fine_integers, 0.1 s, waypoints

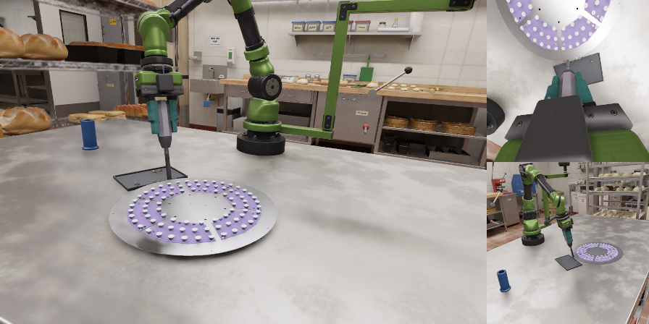R 399 -100 127, 11 18 -98, 84 -53 0, 30. Camera 933 319 263, -88 -36 -30, -39 92 5
39927,-10049,12713,-26507,-14590,-2787,3031

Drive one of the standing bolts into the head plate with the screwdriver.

40303,-10082,12678,-26629,-14532,-2792,26
